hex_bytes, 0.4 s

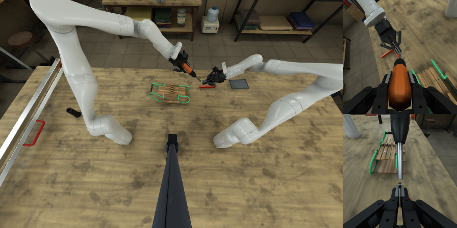R 255 686 568, -81 59 3, 4 0 100, 2. L 93 552 574, 68 73 -1, -41 38 -83, 33. Camera 803, 0 91 41, 100 0 0

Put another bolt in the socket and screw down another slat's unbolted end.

84580B812800800800FFF800800800800800800BA9
